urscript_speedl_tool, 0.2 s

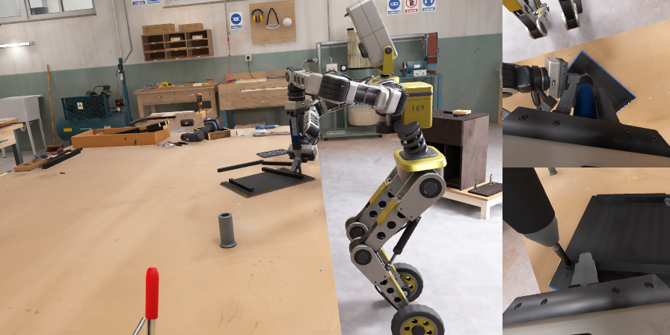R 129 483 1705, -46 57 -68, -83 0 56, 0. L 155 323 1680, -1 100 0, -56 0 -83, 37. Base. Camera 521, -2 26 97, 100 8 0

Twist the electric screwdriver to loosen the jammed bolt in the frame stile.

speedl(in_tool([0.000, 0.002, 0.000, 0.00, 0.00, 0.00]), a=5) # right
rq_move(255) # right
speedl(in_tool([0.000, 0.000, 0.000, 0.00, -0.01, 0.00]), a=5) # left
rq_move(240) # left
set_base([0.000, 0.000, 0.00])
